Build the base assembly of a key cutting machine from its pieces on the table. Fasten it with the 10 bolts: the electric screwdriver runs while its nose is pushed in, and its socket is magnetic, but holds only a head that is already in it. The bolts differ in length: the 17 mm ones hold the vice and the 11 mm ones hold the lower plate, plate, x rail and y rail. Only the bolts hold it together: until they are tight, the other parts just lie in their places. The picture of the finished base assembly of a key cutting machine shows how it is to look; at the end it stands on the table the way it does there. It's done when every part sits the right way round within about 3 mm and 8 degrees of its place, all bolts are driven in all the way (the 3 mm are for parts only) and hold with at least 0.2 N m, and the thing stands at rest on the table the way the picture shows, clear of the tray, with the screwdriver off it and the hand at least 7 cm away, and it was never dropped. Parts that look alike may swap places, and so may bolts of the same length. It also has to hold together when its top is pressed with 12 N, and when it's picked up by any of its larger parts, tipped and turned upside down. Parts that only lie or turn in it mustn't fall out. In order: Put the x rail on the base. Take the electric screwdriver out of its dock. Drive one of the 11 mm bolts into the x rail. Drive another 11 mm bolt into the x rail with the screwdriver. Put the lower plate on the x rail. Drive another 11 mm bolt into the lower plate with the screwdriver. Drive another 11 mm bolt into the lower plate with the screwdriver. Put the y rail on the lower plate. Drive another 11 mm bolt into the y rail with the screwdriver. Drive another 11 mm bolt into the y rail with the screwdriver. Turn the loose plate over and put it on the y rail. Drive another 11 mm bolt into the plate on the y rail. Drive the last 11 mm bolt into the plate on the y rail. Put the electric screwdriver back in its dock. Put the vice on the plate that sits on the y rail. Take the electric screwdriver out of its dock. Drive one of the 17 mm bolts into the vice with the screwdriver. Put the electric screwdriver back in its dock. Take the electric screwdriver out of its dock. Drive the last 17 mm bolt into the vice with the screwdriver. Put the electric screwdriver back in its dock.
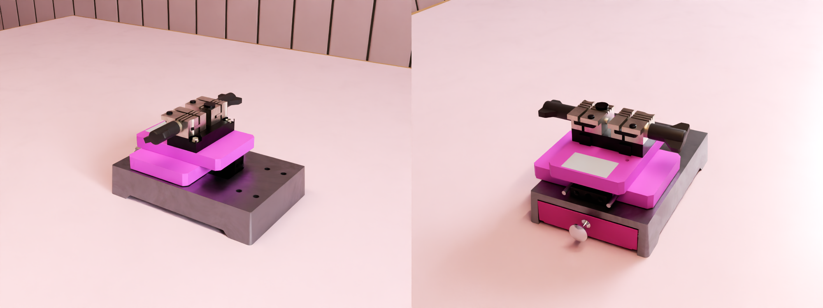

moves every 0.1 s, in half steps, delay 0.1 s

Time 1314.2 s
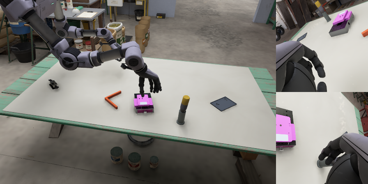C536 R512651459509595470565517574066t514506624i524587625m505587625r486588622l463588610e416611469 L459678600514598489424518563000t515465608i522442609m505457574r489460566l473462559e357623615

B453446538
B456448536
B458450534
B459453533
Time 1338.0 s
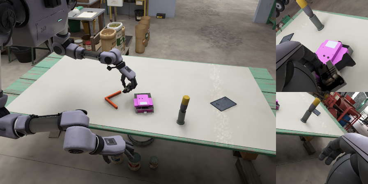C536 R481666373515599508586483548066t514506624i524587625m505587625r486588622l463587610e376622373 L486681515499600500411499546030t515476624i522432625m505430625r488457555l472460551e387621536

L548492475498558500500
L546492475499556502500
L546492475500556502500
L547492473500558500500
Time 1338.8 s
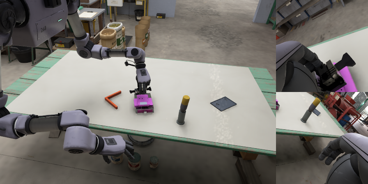C536 R481666373515599508586483548066t514506624i524587625m505587625r486588622l463587610e376622373 L505680504498600500476499597030t515476624i522432625m505431626r488457555l472460551e423625533

L514518491500518500500t504472491
L505520495500510500500
L501516498
L500508502t503472491
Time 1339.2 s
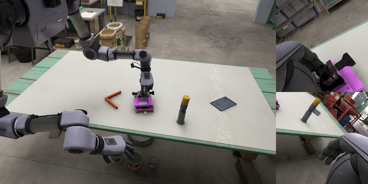C536 R481666373515599508586483548066t514506624i524587625m505587625r486588622l463587610e376622373 L509684502498600500492500600030t515476624i522432625m505431625r488457555l472460551e432624528

Lm500513495
hold
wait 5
Lt502472491
hold
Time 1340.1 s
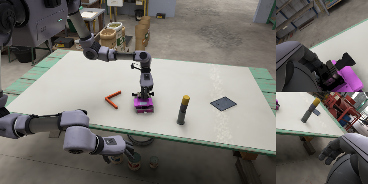C536 R481666373515599508586483548066t514506624i524587625m505587625r486588622l463587610e376622373 L509686502498600500492500600030t516477624i522432625m505431625r488457555l472460551e432624528

hold
hold
hold
hold
hold
hold
Lt503472491
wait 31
Lm500514495
hold
hold
hold
hold
hold
hold
hold
hold
hold
hold
hold
hold
hold
hold
hold
hold
hold
hold
hold
hold
hold
hold
L502498500
L502502500
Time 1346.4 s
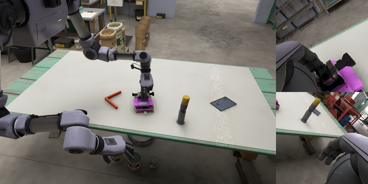C536 R481666373515599508586483548066t514506624i524587625m505587625r486588622l463587610e376622373 L509686502498600500492500600030t515476624i522432625m505431625r488457555l472460551e432624528

L502504500
L502508501502500500500
L502508501
L502506500
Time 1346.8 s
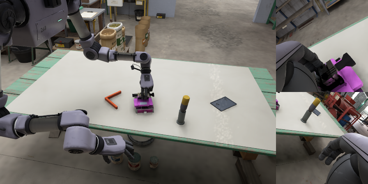C536 R481666373515599508586483548066t514506624i524587625m505587625r486588622l463587610e376622373 L509687502498600500492499600030t515476624i522432625m505431625r488457555l472460551e433624528

hold
hold
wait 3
Lt504472492
hold
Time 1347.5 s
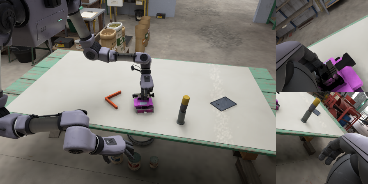C536 R481666373515599508586483548066t514506624i524587625m505587625r486588622l463587610e376622373 L509688502498600501492499600030t515476624i522432625m505431625r488457555l472460551e433624527

hold
Lt503472491
hold
hold
Lt502472491
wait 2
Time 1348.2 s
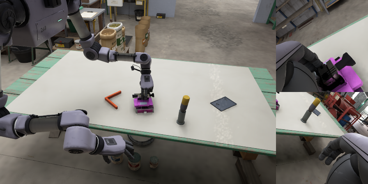C536 R481666373515599508586483548066t514506624i524587625m505587625r486588622l463587610e376622373 L509688502498600501492499600030t516477625i522432625m505431625r488457555l472460551e433624527

hold
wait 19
Lt502472491
hold
hold
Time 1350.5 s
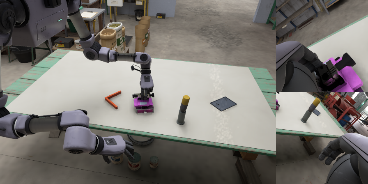C536 R481666373515599508586483548066t514506624i524587625m505587625r486588622l463587610e376622373 L509688502498600501492499600030t515477625i522432625m505431625r488457555l472460551e433624527

hold
hold
hold
hold
hold
hold
hold
hold
hold
hold
hold
hold
hold
Lt503472491
hold
hold
hold
hold
hold
Li499515495
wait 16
L502498500
L500500500500502500500
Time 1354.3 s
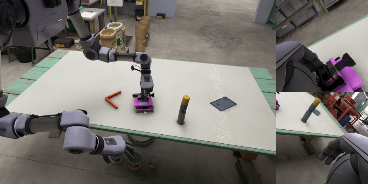C536 R481666373515599508586483548066t514506624i524587625m505587625r486588622l463587610e376622373 L509688502498600501492499600030t515477625i522432625m505431625r488457555l472460551e433624527

L500502500
L500504500500502500500
L502504500
L502502500
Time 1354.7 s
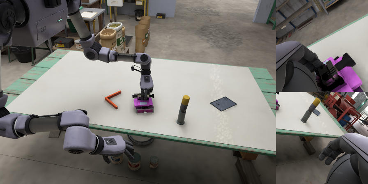C536 R481666373515599508586483548066t514506624i524587625m505587625r486588622l463587610e376622373 L509689502498600501493499600030t515477625i522432625m505431625r488457555l472460551e433624527

hold
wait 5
Lt503473492i499514496m500513495
L502502500t501487497i500507498m500506498
Lt500501500i500499500m500501500
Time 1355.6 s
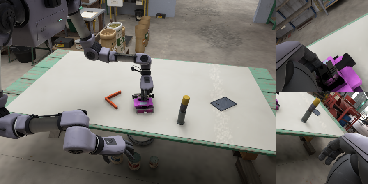C536 R481666373515599508586483548066t514506624i524587625m505587625r486588622l463587610e376622373 L509690502498600501493499600030t515477625i522432625m505431625r488457555l472460551e434624527

Lm500499500
L500500500i500499500
Lt500499500i500499500m500499500
Lt500501500i500498500m500498500
Lt500505500i500495500m500494500r500500501l500500501
Lt500508499i501492500m500492500r500501505l500501504
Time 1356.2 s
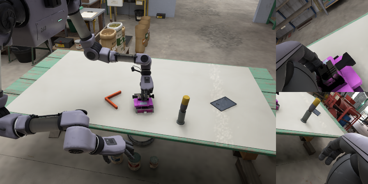C536 R481666373515599508586483548066t514506624i524587625m505587625r486588622l463587610e376622373 L509690502498600501494499600035t515480625i523430625m505429626r488457555l472460551e434624526

Lt500509499i501490500m500490500
Li501491500m500492500r500501505l500501504
Lt500503500r500501505l500501504
Lr500501505l500501504
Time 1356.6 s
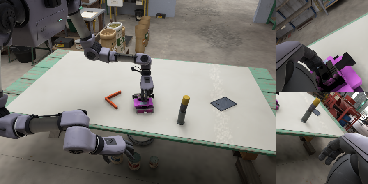C536 R482666373515599508586483548066t514506624i524587625m505587625r486588622l463587610e376622373 L509690502498600501494499600055t515489624i524420625m505418626r488458560l473461555e434624526

Lr500501504l500501504
hold
L500498500
L500496500
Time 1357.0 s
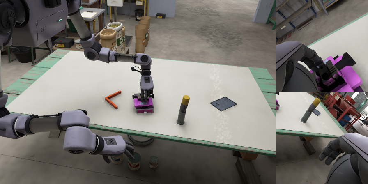C536 R482666373515599508586483548066t514506624i524587625m505587625r486588622l463587610e376622373 L509690502498600501494499600058t515490624i524417625m505417626r489460566l473462559e434624526

L500490500
L500484500
L500472500
L498460500
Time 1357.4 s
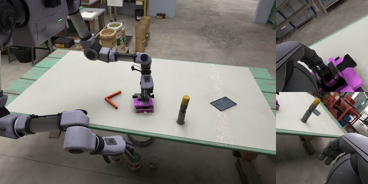C536 R482666373515599508586483548066t514506624i524587625m505587625r486588622l463587610e376622373 L509688502498600501493499600058t515490624i524417625m505417626r489460566l473462560e433624527

L499456502
L500458500
L502466500500500500500
L502478500
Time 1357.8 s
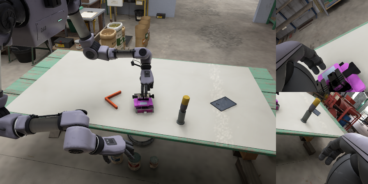C536 R481666373515599508586483548066t514506624i524587625m505587625r486588622l463587610e376622373 L509679502499600501493499600058t515490624i524417625m505417626r489460566l473462560e432624529

L500488500
hold
hold
L500500500
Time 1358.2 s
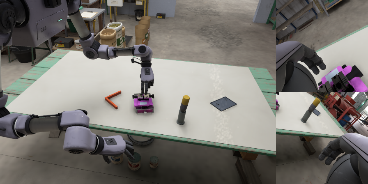C536 R482666373515599508586483548066t514506624i524587625m505587625r486588622l463587610e376622373 L509676502499600501493499600058t515490624i524417625m505417626r489460566l473462560e432624530

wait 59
Lt500498500i500501500m500502500
Lt500494500i500505500m500505500
L498500499t500491500i499508500m500509500
L495500497t500489500i499511500m500510500
L493502497t500489500i499511500m500511500
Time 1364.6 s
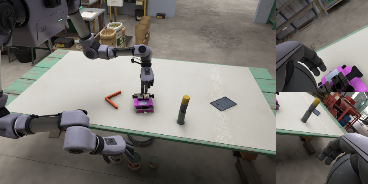C536 R482666373515599508586483548066t514506624i524587625m505587625r486588622l463587610e376622373 L509676502499600501494499600045t515483624i523423625m505423626r489460566l473462560e432624530

L493502497t500490500i499511500m500511500
L491502498t500491500i499511500m500511500
L491502498t500490500i499505500m500506500
L491504498t500497500i499506500m500506500
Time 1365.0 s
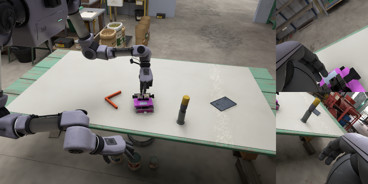C536 R482666373515599508586483548066t514506624i524587625m505587625r486588622l463587610e376622373 L507676502499600501494499600019t515471624i522437626m505437626r489460566l473462560e430624530

L493504496t500497500
L493504496i500502499m500502499
L494506499t501489497i500505498m500505497r500500499l500500498
L494512501t502480493i499509496m500509495r500500497
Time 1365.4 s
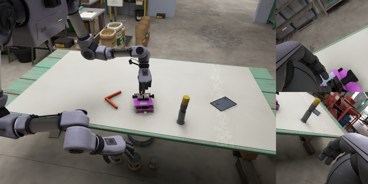C536 R482666373515599508586483548066t514506624i524587625m505587625r486588622l463587610e376622373 L506677501499600501494499600011t515467624i522441625m505441625r489460566l473462560e428625529

L496516501t502477491i499511496m500511495l500500497
L498518499t501486494i499507498m500507497r500500497
L500514500t501491496m500503499r500500497l500500498
L500510500t499511504i500496502m500493504r500500503l500500503
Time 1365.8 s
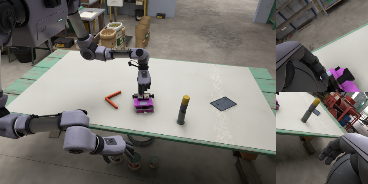C536 R482666373515599508586483548066t514506624i524587625m505587625r486588622l463587610e376622373 L505681501498600501494499600000t516454620i521445624m505449622r489460562l473462557e428625529

hold
hold
Lr500500502
hold
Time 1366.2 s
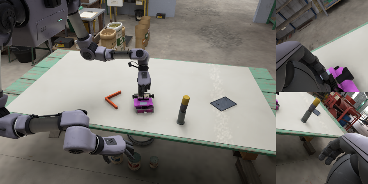C536 R482666373515599508586483548066t514506624i524587625m505587625r486588622l463587610e376622373 L505681501499600501494499600008t515464624i521441625m505442625r489460566l473462560e428625529

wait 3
L500504500
L500508500
L500508500
L502508500
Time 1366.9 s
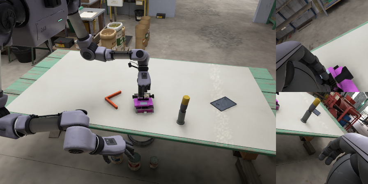C536 R482666373515599508586483548066t514506624i524587625m505587625r486588622l463587610e376622373 L505682501499600501494499600008t515465624i521441625m505442625r489460566l473462560e428625528

L500508502
L500508500
hold
hold
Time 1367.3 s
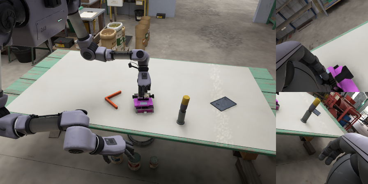C536 R482666373515599508586483548066t514506624i524587625m505587625r486588622l463587610e376622373 L505683501499600501494499600008t515465624i521442625m505442625r489460566l473462560e428625528

hold
hold
hold
hold
L498506500
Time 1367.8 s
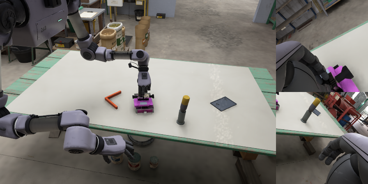C536 R482666373515599508586483548066t514506624i524587625m505587625r486588622l463587610e376622373 L505683501499600501494499600008t515464624i521442625m505442625r489460566l473462560e428625528

hold
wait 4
L500506500t499501501
hold
Lt499502501
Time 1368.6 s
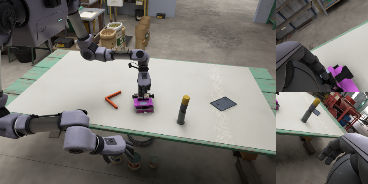C536 R482666373515599508586483548066t514506624i524587625m505587625r486588622l463587610e376622373 L505683501499600501494499600007t515464624i521441625m505442625r489460566l473462560e428625528

L500504500t499502500
L500500500t499504500i500499500m500498500
L502494501t499508500i501494500m500495500
L504486501t499512500i501491500m500491500
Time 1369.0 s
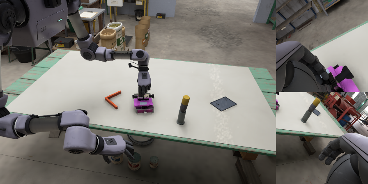C536 R482666373515599508586483548066t514506624i524587625m505587625r486588622l463587610e376622373 L505682501499600501494499600010t515466624i522441625m505441625r489460566l473462560e428625528

L507482503t500512500i501490500m500489500
L509484502t500510500i501490500m500489500
L509488504t501509500i501489500m500489500
L511488504t500509500i501489500m500489500
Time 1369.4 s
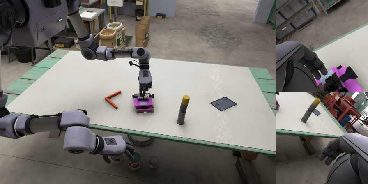C536 R482666373515599508586483548066t514506624i524587625m505587625r486588622l463587610e376622373 L507679501499600501494499600036t515479625i523429625m505428625r489460566l473462560e429625529

L511490504t500509500i501490500m500490500
L511492504
L507494503
L504496501
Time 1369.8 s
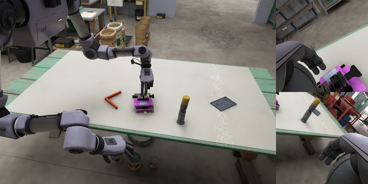C536 R482666373515599508586483548066t514506624i524587625m505587625r486588622l463587610e376622373 L509677502499600501494499600056t515489625i524417625m505417625r489460566l473462560e431624530

hold
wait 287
Lt500497500i500501500m500501500
L498500500t500494500i500505500m500505500
Lt500491500i499508500m500508500
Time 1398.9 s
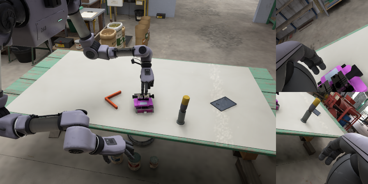C536 R482666373515599508586483548066t514506624i524587625m505587625r486588622l463587610e376622373 L509677502499600501494499600056t515488625i524417625m505417625r489460566l473462560e432624530

L496498499t500489500i499510500m500511500
L493498497t500489500i499511500m500511500
L491500496t500489500i499511500m500511500
L489502498t500490500i499511500m500511500
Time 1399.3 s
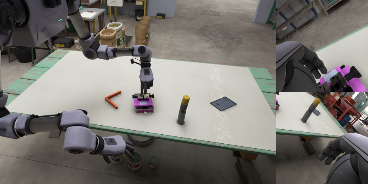C536 R482666373515599508586483548066t514506624i524587625m505587625r486588622l463587610e376622373 L508677502499600501494499600031t515476625i523430625m505430625r489460566l473462560e431624530

L491500498t500495500i499506500m500505500
L491500498t501493498i500504499m500504499r500500499l500500499
L489500496t502483494i499509497m500508496r500500497l500500497
L489502498t503475490i499513496m500513495
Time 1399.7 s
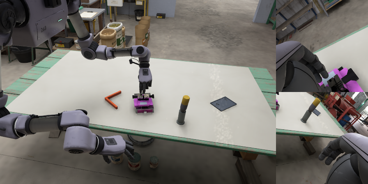C536 R482666373515599508586483548066t514506624i524587625m505587625r486588622l463587610e376622373 L506677501499600501494499600013t515466624i522439625m505438625r489460566l473462559e429625530

L494506499t503478490i499512496m500512495r500500497
L498512499t502486494r500500497l500500498
L498518499i499509497r500500497l500500498
L498518500t501489496m500504499r500500497l500500498
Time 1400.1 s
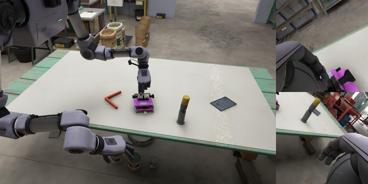C536 R482666373515599508586483548066t514506624i524587625m505587625r486588622l463587610e376622373 L505679501499600501494499600000t516452619i521444624m505448621r489460562l473462556e427625530

L500514500t499513505i500497502m500494504r500500505l500500504
L500510500
Lt499511504m500494503l500500504
Li500499500
